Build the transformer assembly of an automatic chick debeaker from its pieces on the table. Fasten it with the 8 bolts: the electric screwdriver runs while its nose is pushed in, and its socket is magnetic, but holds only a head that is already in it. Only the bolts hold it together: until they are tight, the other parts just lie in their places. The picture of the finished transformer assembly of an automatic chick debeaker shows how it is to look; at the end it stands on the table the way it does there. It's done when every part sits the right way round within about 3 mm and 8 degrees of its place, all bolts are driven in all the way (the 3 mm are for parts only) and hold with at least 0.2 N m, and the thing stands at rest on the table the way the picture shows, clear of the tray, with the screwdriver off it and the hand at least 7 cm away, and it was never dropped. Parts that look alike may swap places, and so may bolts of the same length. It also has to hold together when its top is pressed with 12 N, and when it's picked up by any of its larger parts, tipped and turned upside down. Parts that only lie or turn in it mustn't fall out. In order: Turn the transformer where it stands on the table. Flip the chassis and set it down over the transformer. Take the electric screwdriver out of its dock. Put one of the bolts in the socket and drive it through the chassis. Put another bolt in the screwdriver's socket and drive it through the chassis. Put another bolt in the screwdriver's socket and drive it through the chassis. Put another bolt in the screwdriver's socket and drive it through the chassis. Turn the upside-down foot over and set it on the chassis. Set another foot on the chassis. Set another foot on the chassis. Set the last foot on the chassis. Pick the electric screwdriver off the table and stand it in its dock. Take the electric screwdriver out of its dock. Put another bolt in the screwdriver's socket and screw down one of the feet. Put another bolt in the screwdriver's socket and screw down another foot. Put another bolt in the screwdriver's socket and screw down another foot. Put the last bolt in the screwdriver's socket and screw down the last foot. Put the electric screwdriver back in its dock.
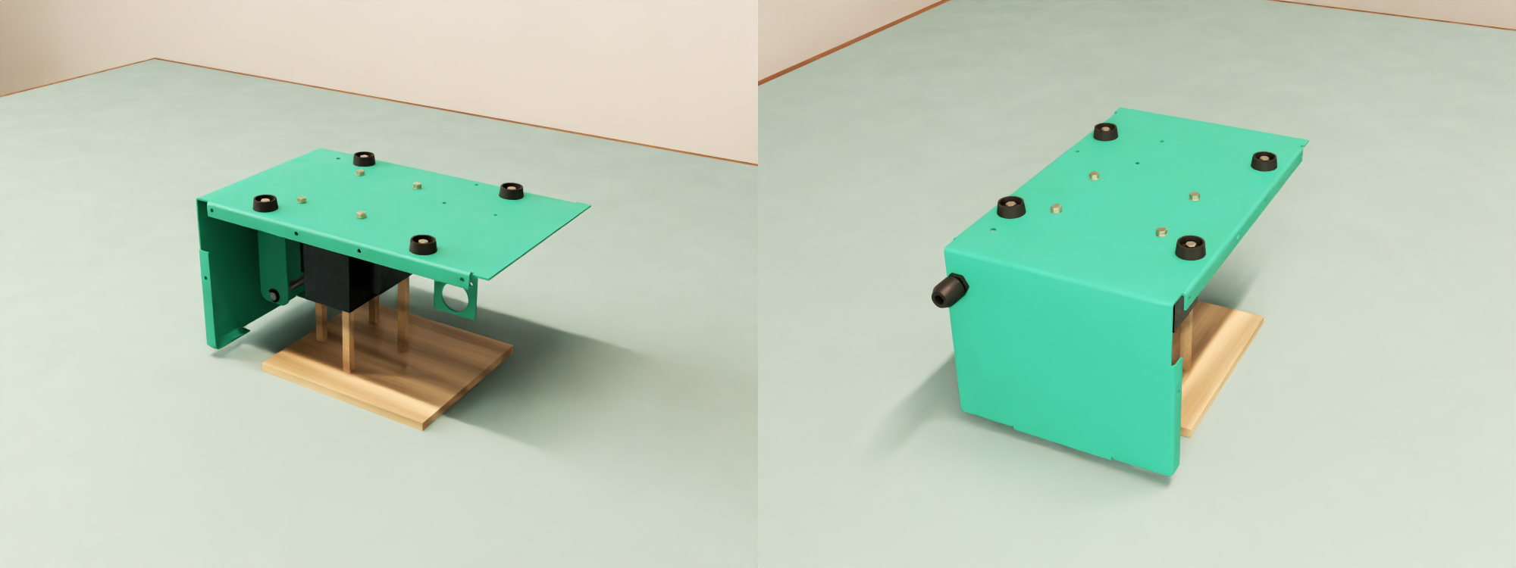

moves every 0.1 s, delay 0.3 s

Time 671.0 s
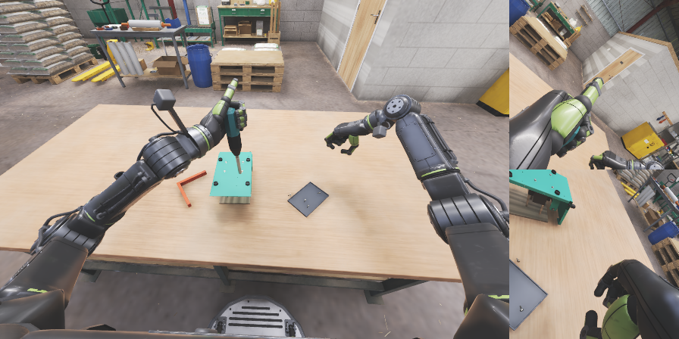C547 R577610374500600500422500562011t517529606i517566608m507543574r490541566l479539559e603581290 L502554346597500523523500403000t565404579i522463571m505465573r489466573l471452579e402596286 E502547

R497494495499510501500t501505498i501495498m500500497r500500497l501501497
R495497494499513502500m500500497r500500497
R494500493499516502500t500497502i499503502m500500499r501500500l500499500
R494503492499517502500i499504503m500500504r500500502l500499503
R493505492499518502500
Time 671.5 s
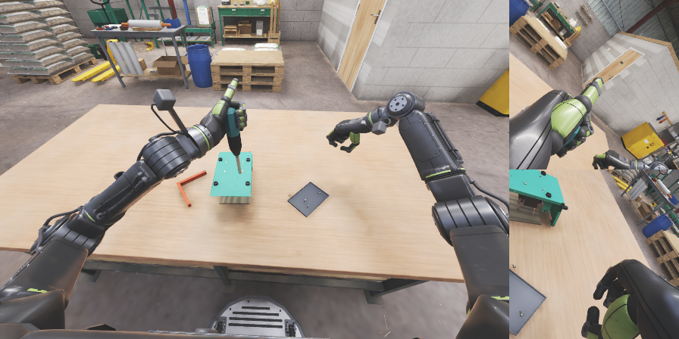C547 R577606373499600499428500570001t518535604i519559605m507543571r490541563l479540557e604581288 L502554346597500523523500403000t565404579i522463571m505465573r489466573l471452579e402596286 E502547

R494505491499518502500m500500502r500500502
R494504491499518502500m499501501r500500502l500500501
R494503491499518502500
R494503491499518503500
R493502492499518503500m500500501
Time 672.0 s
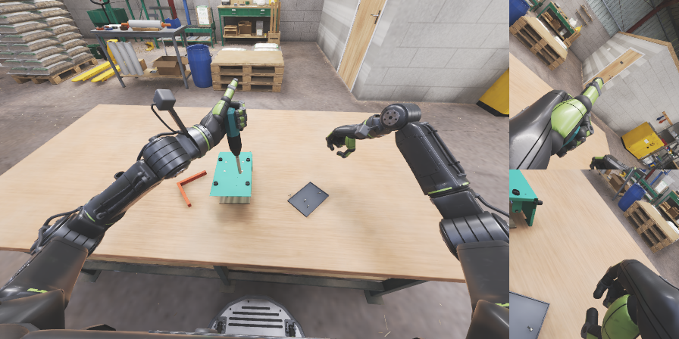C547 R573608369495600498454499589006t518532606i518562608m507543573r490541564l479539559e608586282 L502554346597500523523500403000t565404579i522463571m505465573r489466573l471452579e402596286 E502547

R493502492499518502500
R493502491500518502500
R493502491500518502500
R494501491500518503500
R493501491500518503500
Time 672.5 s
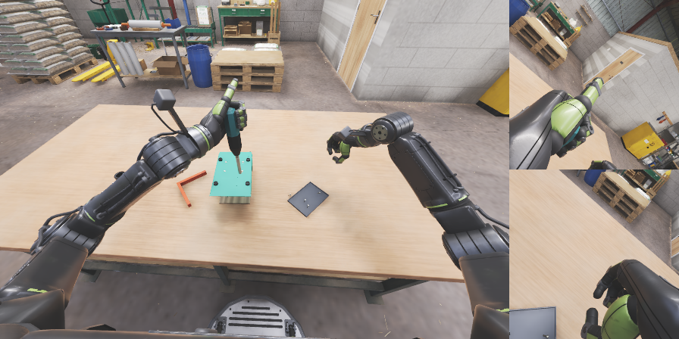C547 R570610365490599499487499599006t518532606i518563608m506543574r490541566l479539559e609590277 L502554347597500523523500403000t565404579i522463571m505465573r489466573l471452579e402596286 E502547

R493500491500518502500
R493500491500518502500
R493499491501518502500
R493499491501518502500
R494499491500517502500e492504505
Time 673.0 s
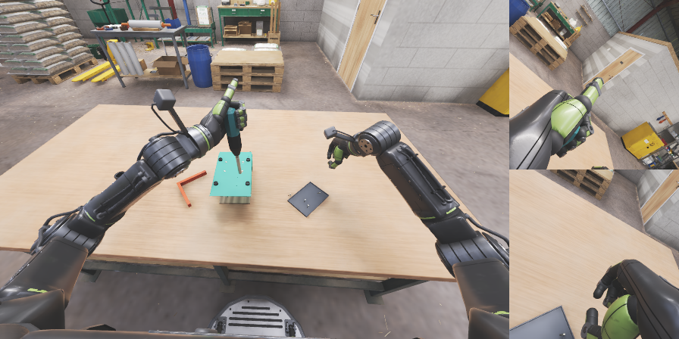C547 R566612361485599504521499598006t518532606i518563608m506543574r490541566l479539559e608594276 L502554347597500523523500403000t565404579i522463571m505465573r489466573l471452579e402596286 E502547

R493499491500518502500
R493499491501518502500
R492500491502518502500
R493500491502518501500
R493501491501518501500
